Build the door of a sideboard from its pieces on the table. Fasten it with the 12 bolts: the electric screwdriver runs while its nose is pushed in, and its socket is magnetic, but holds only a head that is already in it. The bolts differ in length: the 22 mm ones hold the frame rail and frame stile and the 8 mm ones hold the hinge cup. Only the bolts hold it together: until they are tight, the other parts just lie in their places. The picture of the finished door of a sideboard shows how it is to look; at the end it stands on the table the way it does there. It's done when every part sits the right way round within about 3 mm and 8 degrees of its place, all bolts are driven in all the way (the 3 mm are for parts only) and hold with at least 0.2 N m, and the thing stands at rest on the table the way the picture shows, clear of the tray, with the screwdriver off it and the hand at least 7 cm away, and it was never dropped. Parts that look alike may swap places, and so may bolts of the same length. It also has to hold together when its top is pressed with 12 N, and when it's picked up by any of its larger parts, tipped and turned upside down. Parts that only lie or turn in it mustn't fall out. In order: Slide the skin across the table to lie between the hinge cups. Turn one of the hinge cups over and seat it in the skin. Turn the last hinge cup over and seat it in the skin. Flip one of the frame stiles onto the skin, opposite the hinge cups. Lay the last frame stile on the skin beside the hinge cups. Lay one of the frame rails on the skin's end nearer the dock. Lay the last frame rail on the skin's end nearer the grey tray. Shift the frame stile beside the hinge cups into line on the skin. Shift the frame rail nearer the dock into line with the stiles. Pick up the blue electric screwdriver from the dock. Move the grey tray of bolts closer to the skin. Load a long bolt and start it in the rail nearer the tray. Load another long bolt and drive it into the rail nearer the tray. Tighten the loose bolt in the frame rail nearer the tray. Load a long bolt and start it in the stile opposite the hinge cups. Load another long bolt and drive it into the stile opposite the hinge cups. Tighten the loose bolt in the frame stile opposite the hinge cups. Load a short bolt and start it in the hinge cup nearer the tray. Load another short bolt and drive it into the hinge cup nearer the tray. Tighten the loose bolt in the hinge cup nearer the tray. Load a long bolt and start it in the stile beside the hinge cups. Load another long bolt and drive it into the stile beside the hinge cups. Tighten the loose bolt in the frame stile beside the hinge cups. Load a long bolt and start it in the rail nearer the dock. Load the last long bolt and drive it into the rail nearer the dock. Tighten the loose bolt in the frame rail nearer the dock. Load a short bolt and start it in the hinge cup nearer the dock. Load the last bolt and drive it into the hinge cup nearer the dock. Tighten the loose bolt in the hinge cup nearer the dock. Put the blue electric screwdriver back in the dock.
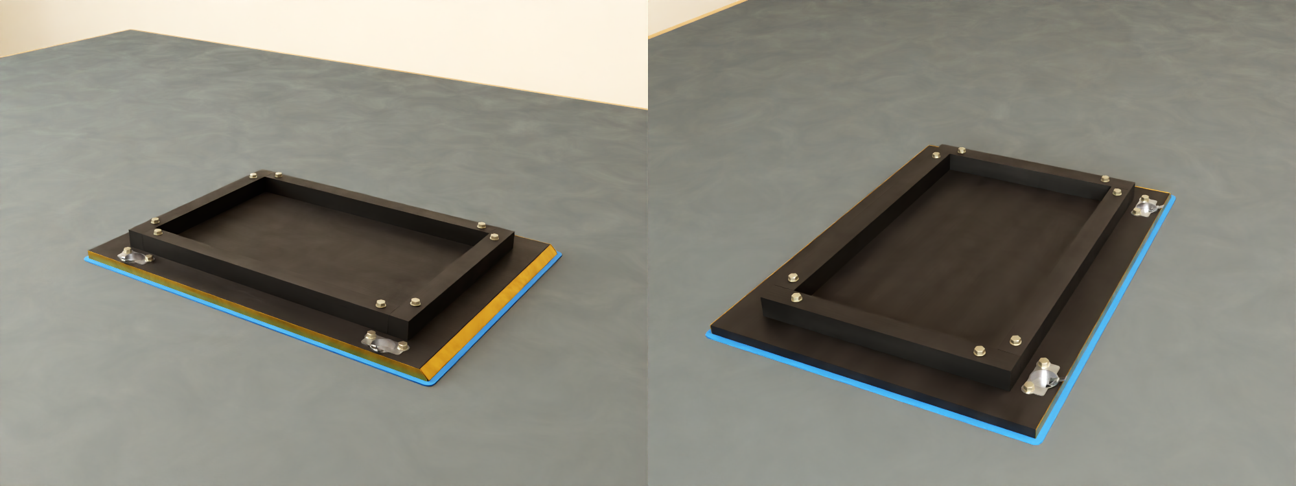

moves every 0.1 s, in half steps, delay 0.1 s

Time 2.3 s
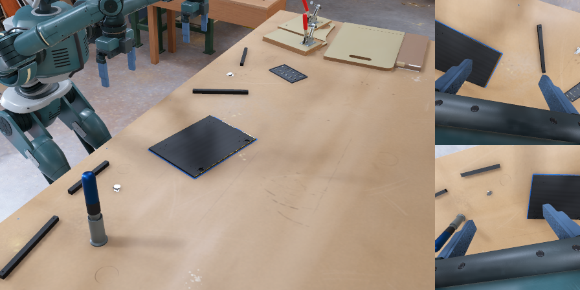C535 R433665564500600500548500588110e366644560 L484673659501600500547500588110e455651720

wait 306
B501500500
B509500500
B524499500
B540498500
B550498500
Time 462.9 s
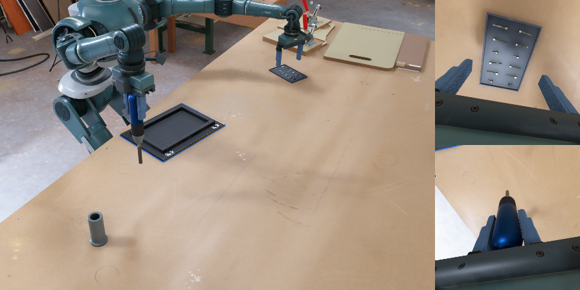C535 R449676530500600500578500438035e400653578 L580737739500600501420501440109e509682761

L502544500
L502538502
L502526502498500500500
L502520500
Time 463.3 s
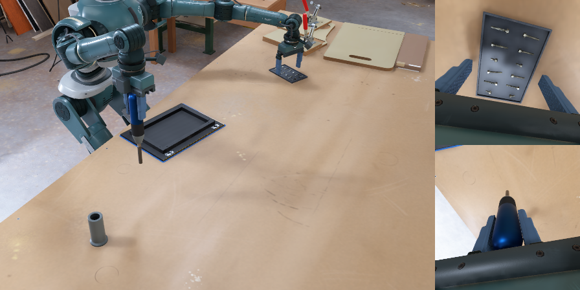C535 R449676530500600500578500438035e400653578 L581746740500600501420500440109e509686760

L500512500
L500508500
hold
hold
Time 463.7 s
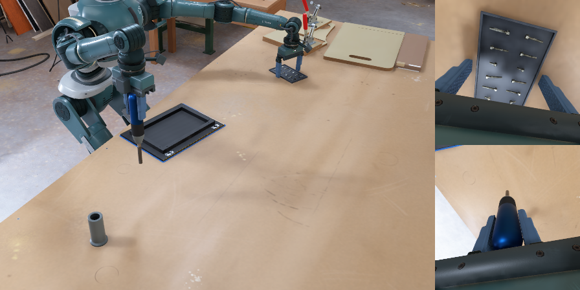C535 R449676530500600500578500438035e400653578 L581748740500600500420500440109e509687759

L500500500500500500460
L500500500500500500460
L500500500500500500460
L500500500500500500460
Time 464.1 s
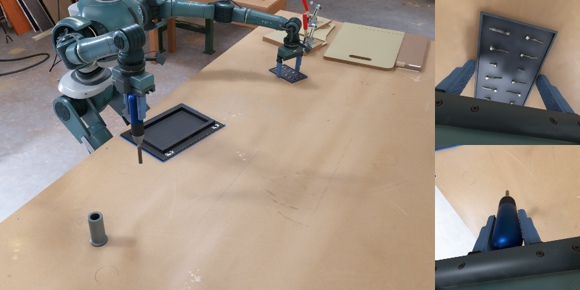C535 R449676530500600500578500438035e400653578 L581748740500600500420500440096e509687759

L498500500500500500490
L498500500500500500490
L498500500500500500490
hold
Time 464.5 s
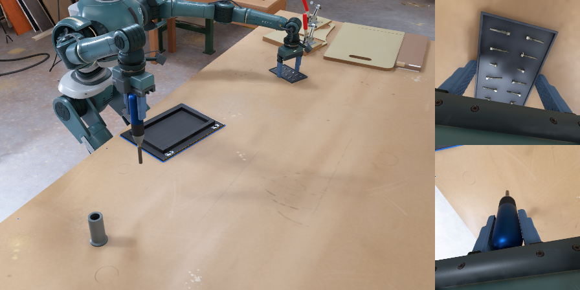C535 R449676530500600500578500438035e401653578 L581748740500600500420500440096e509687759

hold
hold
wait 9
L500498500
L500496500
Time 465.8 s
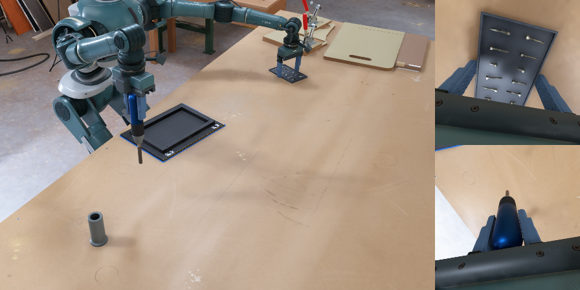C535 R449676530500600500578500438035e400653578 L581748740500600500420500440096e509687759

L500492500
L498488500
L496484498
L490480497
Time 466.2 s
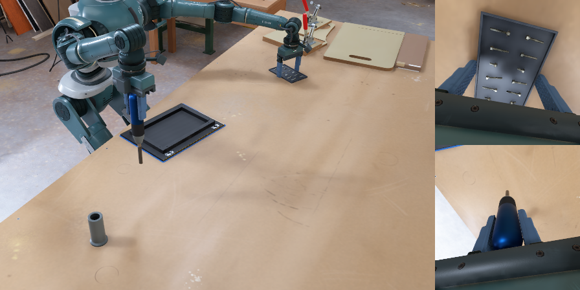C535 R450676530500600500578500438035e401653578 L580748739500600500420500440096e509686760

L481474494
L469476491
L460482486
L450488483
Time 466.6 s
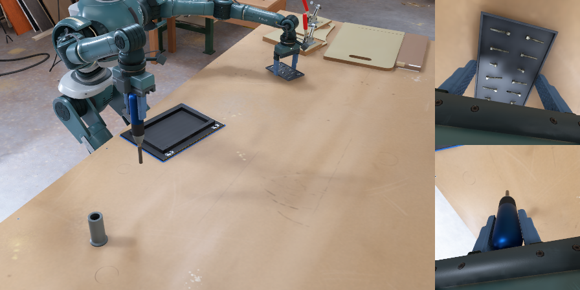C535 R450676530500600500578500438035e401653578 L574744737500600500420500440096e507685770

L442490480
L436492480e483492550
L434494481
L433494479
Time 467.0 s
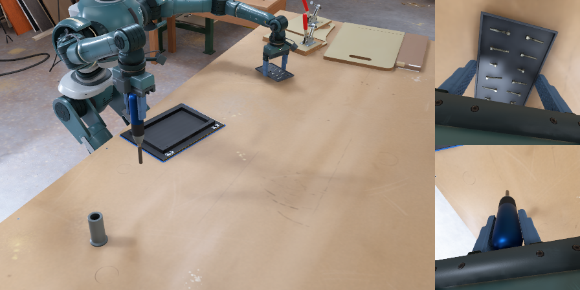C535 R450676530500600500579500438035e401653578 L561744733500600500420501440096e503685780

L433492477
L433492479
L433494479
L433494477
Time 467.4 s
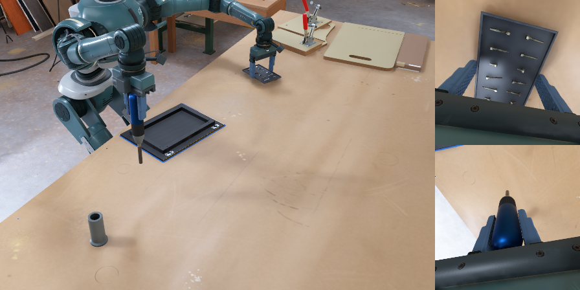C535 R450676530500600500578500438035e401653578 L547744729500600500420500440096e500684787

L435494476
L435492478
L433494479
L433494479500502500500
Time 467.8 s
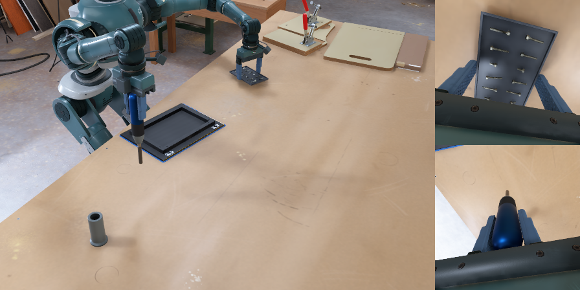C535 R449676530500600500578500438035e401653578 L533744724500600500420500440096e498685790

L435494478
L442496480
L448498483
L458500486
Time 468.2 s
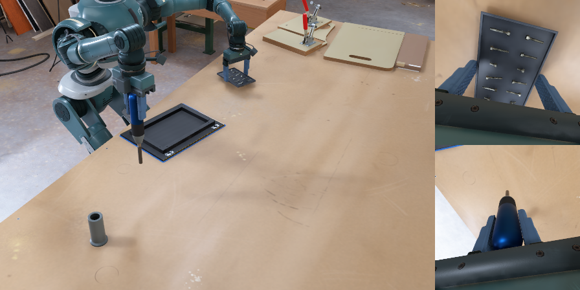C535 R449676530500600500578500438035e401653578 L520744720501600500420500440096e497685791

L469502489
L479504492
L487506495
L492504497
